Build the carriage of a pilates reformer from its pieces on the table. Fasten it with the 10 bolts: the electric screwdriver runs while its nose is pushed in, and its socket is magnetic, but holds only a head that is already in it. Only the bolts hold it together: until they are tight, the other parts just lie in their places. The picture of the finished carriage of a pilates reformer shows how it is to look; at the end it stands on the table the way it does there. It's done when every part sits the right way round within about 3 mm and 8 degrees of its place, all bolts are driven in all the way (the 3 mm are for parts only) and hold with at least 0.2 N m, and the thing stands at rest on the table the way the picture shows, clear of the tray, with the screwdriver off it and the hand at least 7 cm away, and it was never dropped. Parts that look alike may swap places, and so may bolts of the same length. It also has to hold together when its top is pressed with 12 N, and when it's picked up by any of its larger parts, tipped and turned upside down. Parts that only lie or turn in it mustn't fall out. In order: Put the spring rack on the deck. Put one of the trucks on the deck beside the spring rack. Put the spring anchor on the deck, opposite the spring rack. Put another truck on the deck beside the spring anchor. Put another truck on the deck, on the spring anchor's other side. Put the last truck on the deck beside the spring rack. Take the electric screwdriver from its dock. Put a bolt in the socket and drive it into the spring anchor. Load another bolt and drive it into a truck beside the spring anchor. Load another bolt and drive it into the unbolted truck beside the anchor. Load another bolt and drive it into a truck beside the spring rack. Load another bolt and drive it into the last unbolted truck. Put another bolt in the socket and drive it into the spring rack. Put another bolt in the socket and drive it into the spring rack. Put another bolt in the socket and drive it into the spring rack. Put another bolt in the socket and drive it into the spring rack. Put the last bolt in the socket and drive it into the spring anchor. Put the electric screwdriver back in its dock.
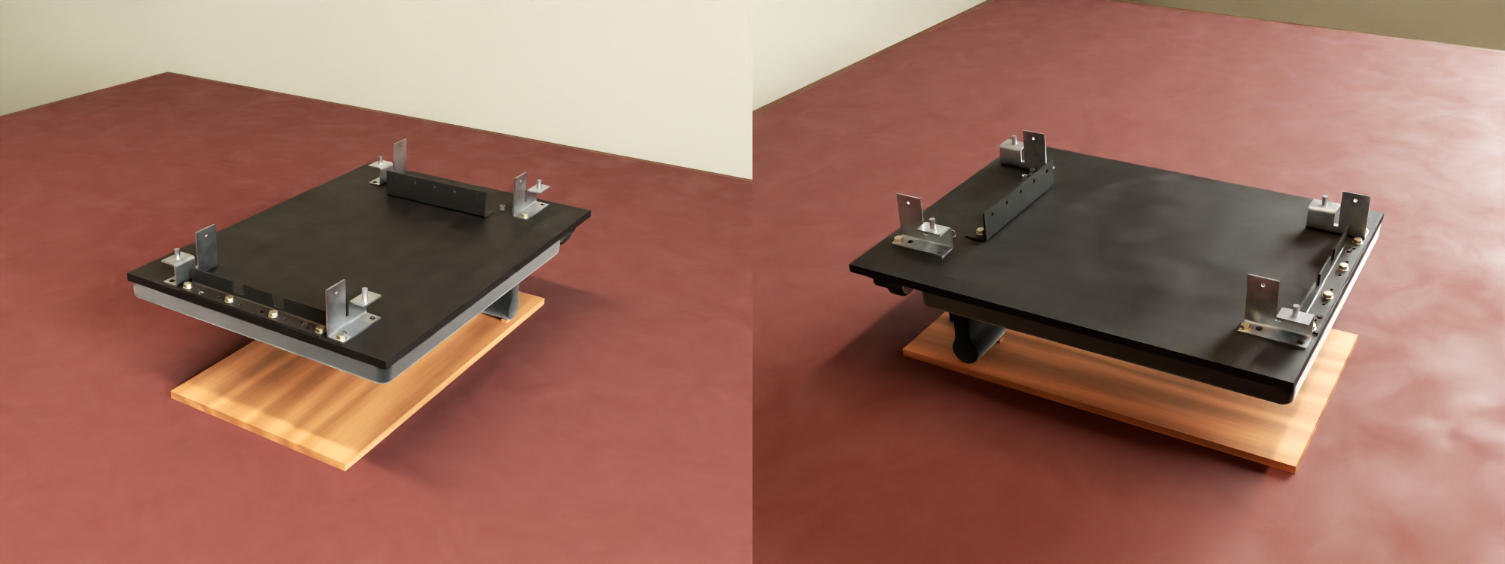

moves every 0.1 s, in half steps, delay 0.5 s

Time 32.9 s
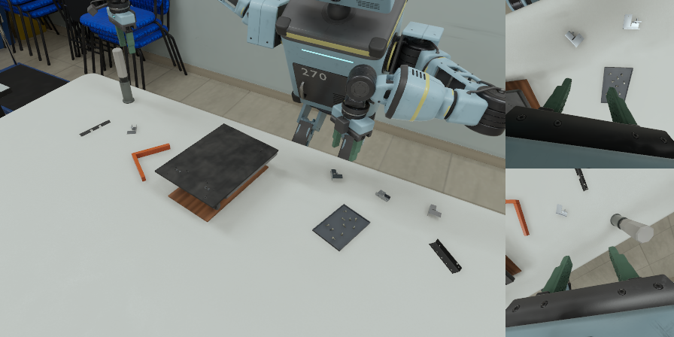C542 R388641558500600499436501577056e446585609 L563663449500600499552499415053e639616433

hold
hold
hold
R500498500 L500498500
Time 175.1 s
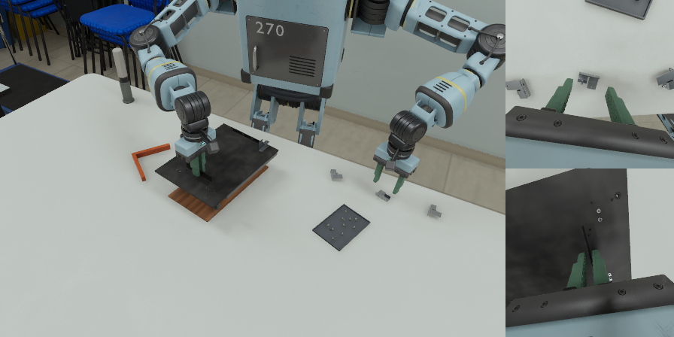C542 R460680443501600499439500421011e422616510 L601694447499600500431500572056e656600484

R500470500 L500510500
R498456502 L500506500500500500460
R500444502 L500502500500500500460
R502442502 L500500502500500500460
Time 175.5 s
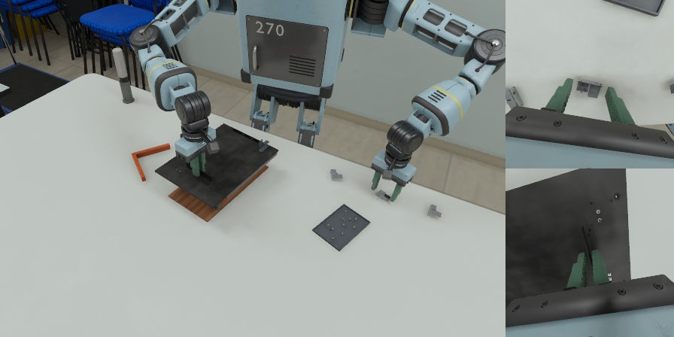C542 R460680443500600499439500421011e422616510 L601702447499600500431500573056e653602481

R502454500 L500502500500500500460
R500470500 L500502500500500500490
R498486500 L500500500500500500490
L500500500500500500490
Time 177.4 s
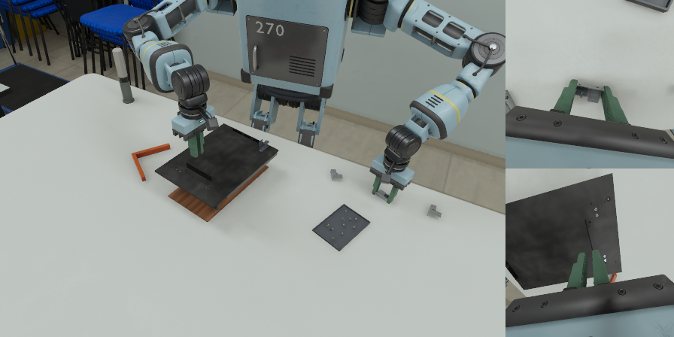C542 R461663443500600499440500420011e419608509 L601705447500600500431500573042e652603480

R577454543474444496500 L447438506518470513500
R573458541476448499500 L428444508524460514500
R565460538476454501500 L415448512528454514500
R565460540475454503500 L409450515532452515500e473500466
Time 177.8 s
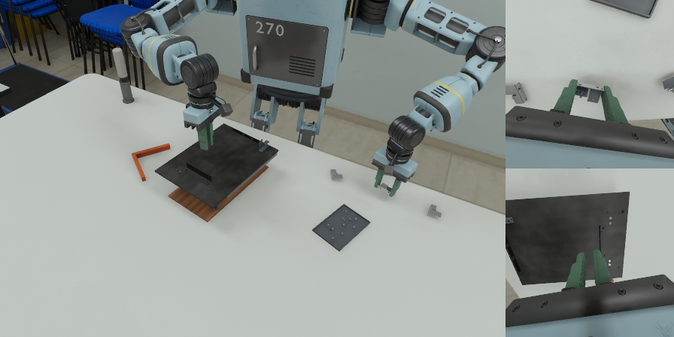C542 R469658448504600491457494410014e416608511 L601696447499600500431499572042e655600483

R569458542473452504500 L411450516534452513500
R568458544471452506500 L415450514535454511500
R565458542471456506500 L419456513535458509500
R560464535475462506500 L419456513535462507500
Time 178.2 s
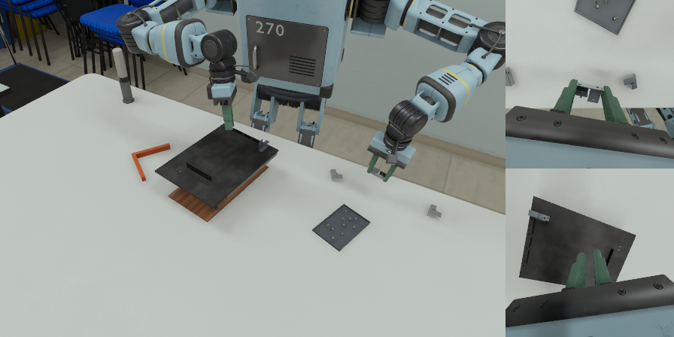C542 R485648457513596476495477403014e414606513 L590682449490599511418485555042e654598481

R557472526477466509500 L415452512538460505500e463502464
R552488516479470507500e528486476 L413448512542460502500
R540510502485480504500 L414444510546460501500
R526522488492490503500 L414442510546462501500
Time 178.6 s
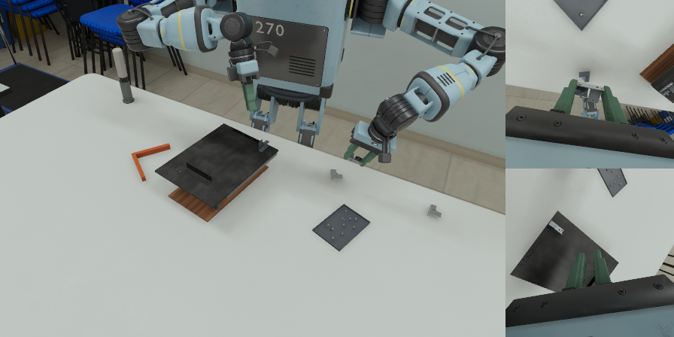C542 R499639466521590462530458415014e416603510 L570670452473592529407468516042e648598474

R514532484 L415450512547466499500
R508526485 L421458513543470498500
R506518489 L431474516535478497500
R505512495 L444492522525486497500
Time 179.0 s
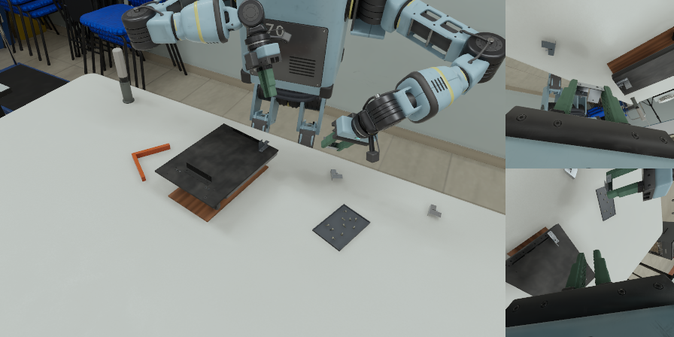C542 R512634472527584453553446435014e421600505 L552660455459580545409466477042e640599466

L458508526512492500500
R500500498 L470518526504496501500
L481516518
L488510510
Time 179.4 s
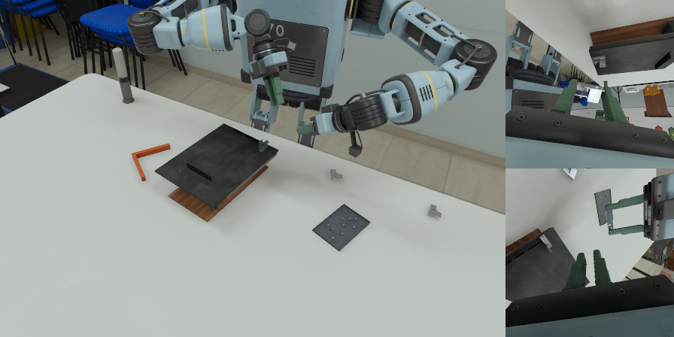C542 R516639469528582451557444439014e424603504 L533649457447563557419481445042e630601460

hold
hold
hold
hold
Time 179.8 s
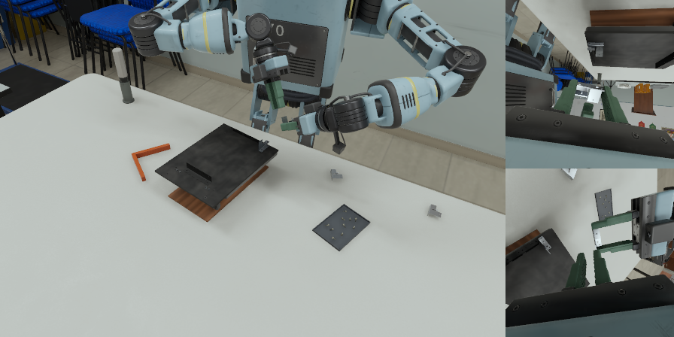C542 R517640468528583451557445439014e425604503 L523649462443556560423489437042e625604458

hold
hold
hold
hold
hold
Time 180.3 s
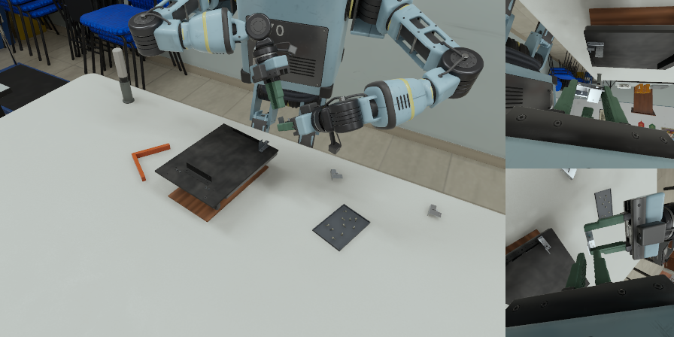C542 R517640468528582451557444439014e425604503 L522651464443556560423489437042e624605458

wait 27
R500502500
R500506498500498498500
R503510494500496498500
R503516492500496498500
R505520491502496498500
R508524489502498498500
R510524489500498498500
R508520489
R505514491
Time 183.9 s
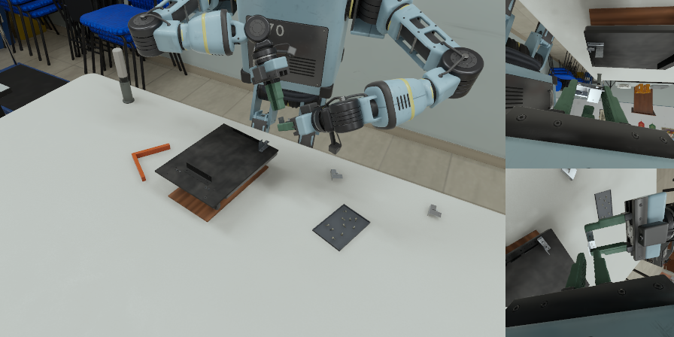C542 R517641467530582451557444440014e424605504 L522651464443556560423489437042e624605458

R503508496
R500504498
hold
hold
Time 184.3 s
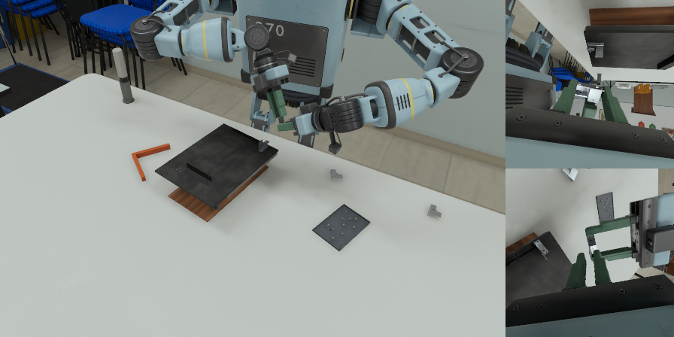C542 R518646465532582453558444441014e425608504 L522651464443556560423489437042e624605458

R500500500500500500486
hold
hold
hold
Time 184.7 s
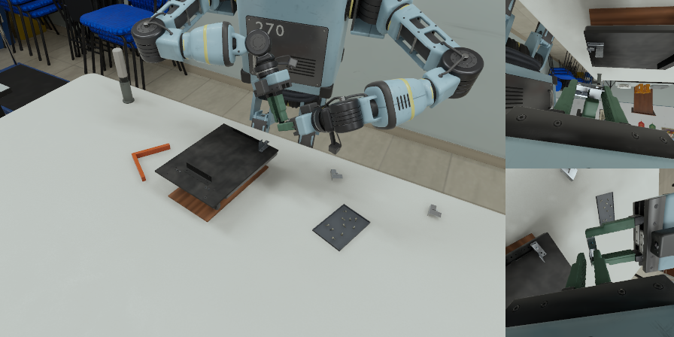C542 R519648464532582453558444441014e426609504 L522651464443556560423489437042e624605458

hold
hold
hold
hold
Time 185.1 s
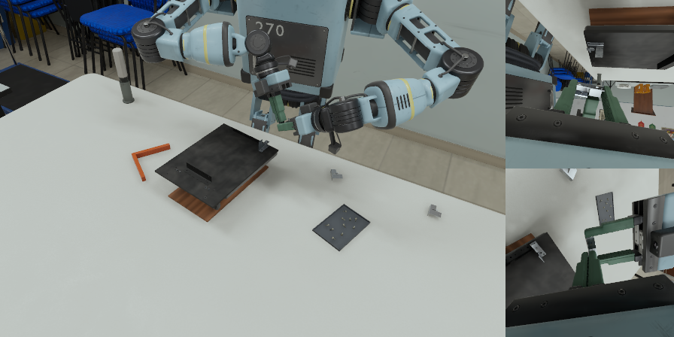C542 R519648464532582453557444441000e426609504 L522651464443556560423489437042e624605458

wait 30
L502500500502502500514
hold
hold
hold
hold
L500500498500500500500
hold
L500500500
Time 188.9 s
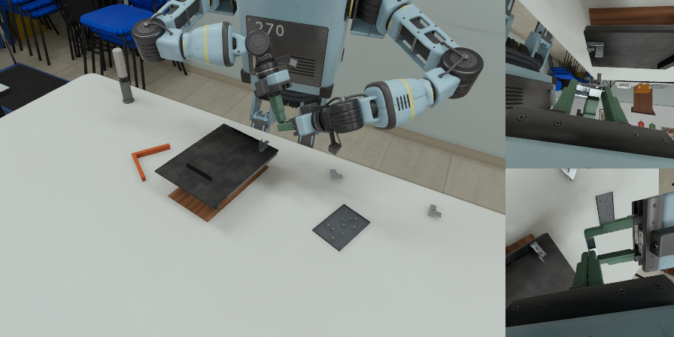C542 R519648464532582453557444440000e426609504 L522651464443556560423489437042e624605458

hold
hold
R500498500 L503498496
R500496502 L510490489
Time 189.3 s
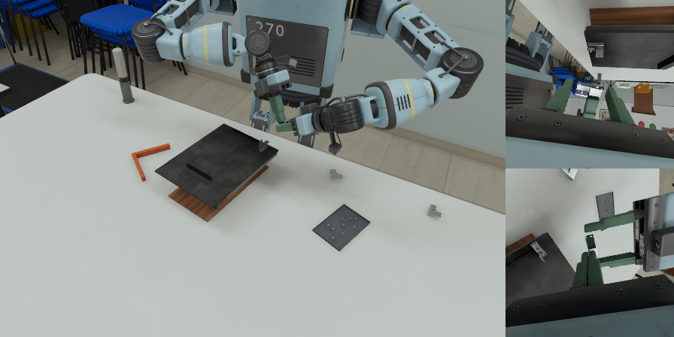C542 R519649464532582453558444441000e426609504 L522651464443556560423489437056e624605458

R497492504 L519482480
R495482507 L528480476494504501500
R490472513 L534482477487510504500
R481464518505506497500 L535494485477518507500
R471462516509514493500 L533510495468524510500
R461472506516530488500 L536526503454536514500
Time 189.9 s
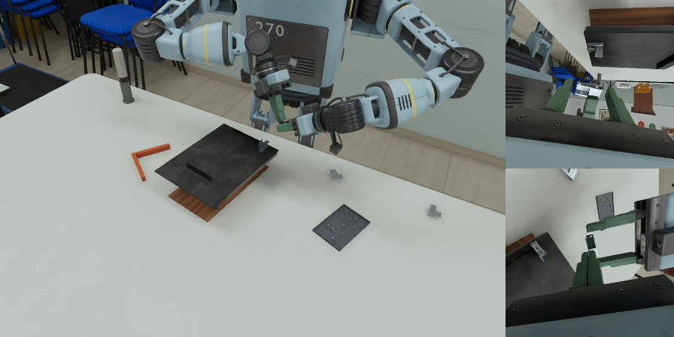C542 R519648464532582453558444441000e426609504 L523650463443556560423489437056e624604458

R450490495525546483500 L539538512443548516500
R437510485533562479500 L540544516441556516500
R428522480538572475500 L540546516441562514500e519492511
R424528477538578475500 L540546514444564510500
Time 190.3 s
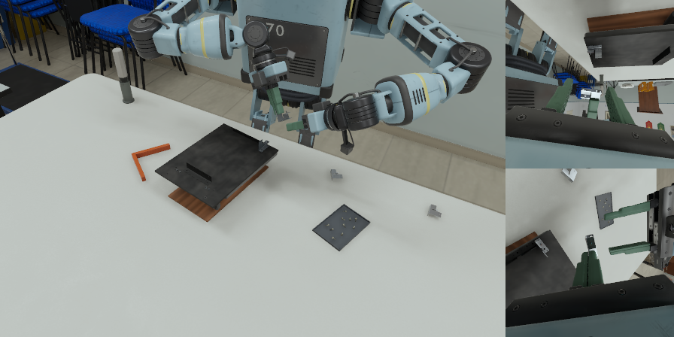C542 R517643467532582453556444439000e423606505 L530647458445560558419481444056e628602459

R424526477535580479500 L538542514447566506500
R424524477533580481500 L540544516451568503500
R425520475533580482500 L538542514453570501500
R427522475530582486500 L536538513460566498500
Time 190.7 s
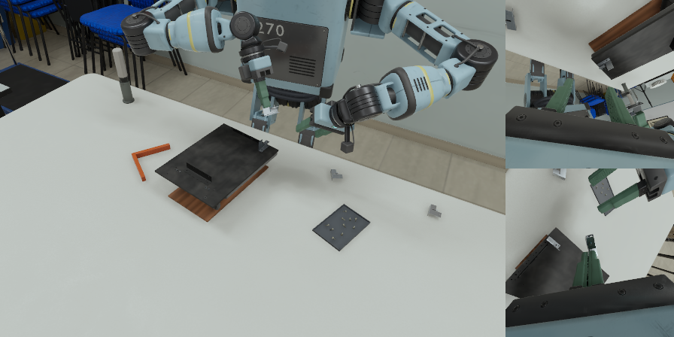C542 R506640466528587458525452416000e417607510 L538654460456576548411456487056e633601462

R427524475530584490500 L534534513466564495500
R427526475528584490500 L536536513467568491500e498498498
R426522477525584492500 L539540512467572489500
R426522479525586495500e496498501 L537542511471568488500
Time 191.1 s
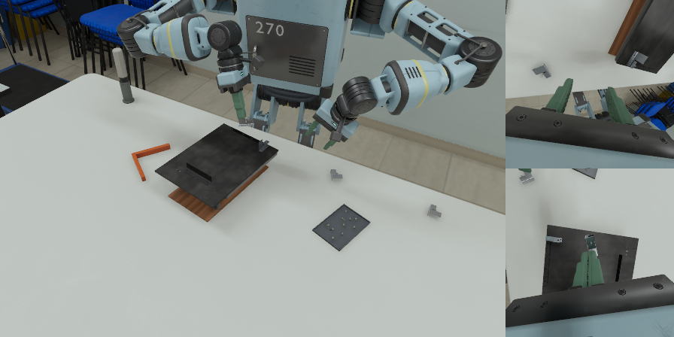C542 R489645461521592469463478410000e412612516 L547664463471590532424458549056e636600464

R428520480522586499500 L535546511478556487500
R434520480520580501500 L529546510485538490500
R438518483516574502500 L523544507493522495500
R440522483514570504500 L521544507
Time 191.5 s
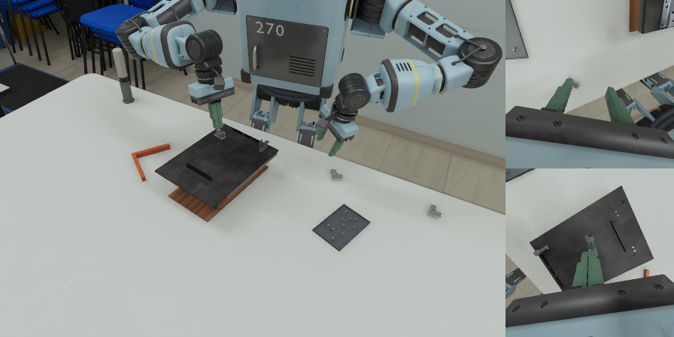C542 R473651456514597479415501448000e410614519 L555672466487598516460480589056e637601465

R444528482513566506500 L520544503
R458538486509550505500 L514536502500500500500
R471548490506532503500 L510522501
R486550496502516500500 L504510499e498498498
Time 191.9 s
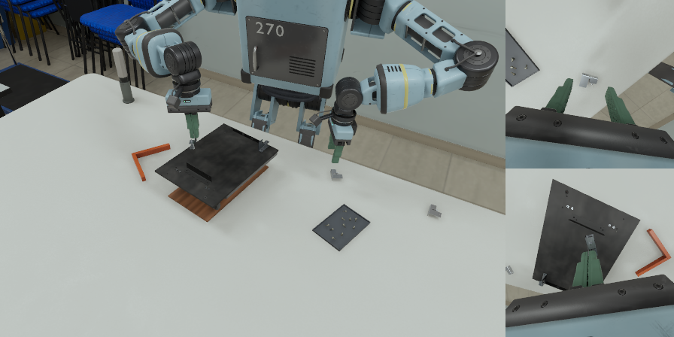C542 R457655452507599490401508510000e410614519 L563682468499600501500499600056e636604465

R496546499
R500536500500500502500
R502522500
R502510500
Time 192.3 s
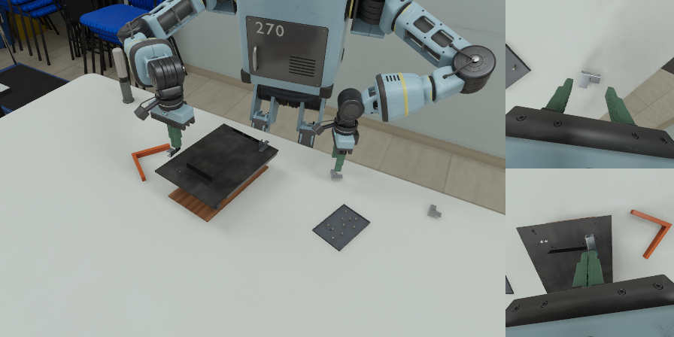C542 R445662448501600498417502555000e412615518 L567691469500600500504500600056e638607467

R500504500
hold
hold
hold
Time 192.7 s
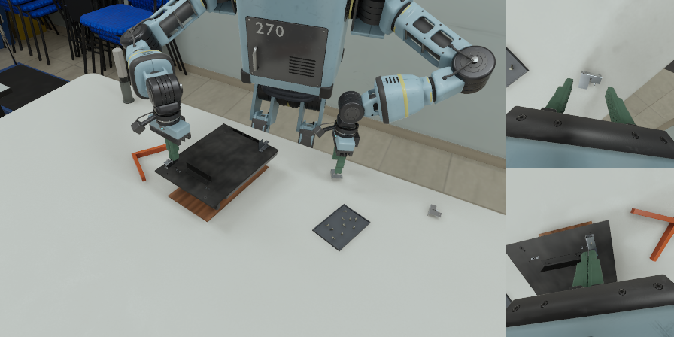C542 R443672448500600500421500561000e413619519 L567693469500600500505500600056e638607467

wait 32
R498504500
R496508499498500502500
R496512499
R498514502498500502500
R498512502
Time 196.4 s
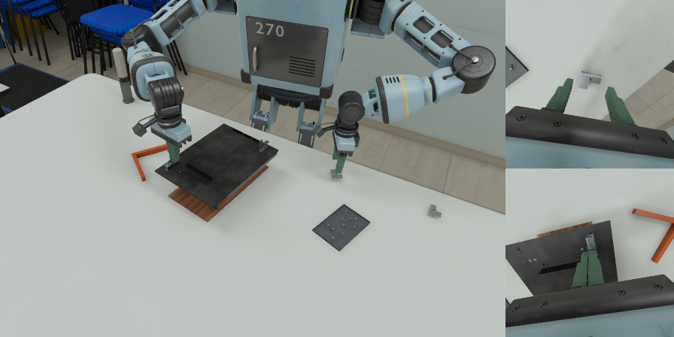C542 R443673448500600500421500561000e413620519 L567693469500600500504500600056e638607467

R498510500
R500508498
R500506500
R500506500
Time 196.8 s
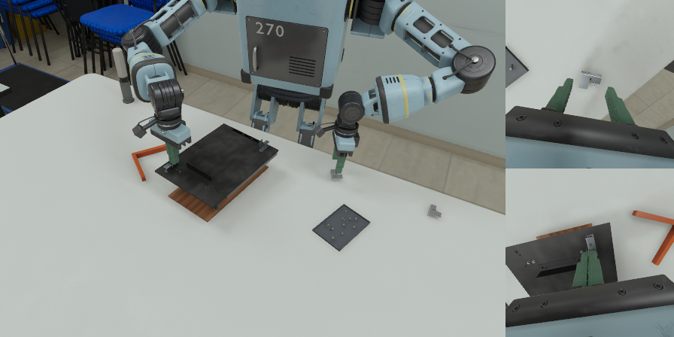C542 R443675448499600498421500561000e413620519 L567693469500600500504500600056e638607467

L500500500
hold
hold
hold
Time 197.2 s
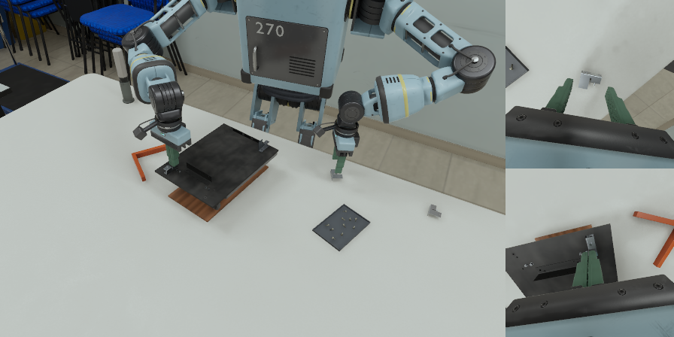C542 R442676448498600498421500561000e413621520 L567693469500600500504500600056e638607467

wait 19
R500506500500498500500
R502504498
R504504499
R504504499
R504504499
R504504501
hold
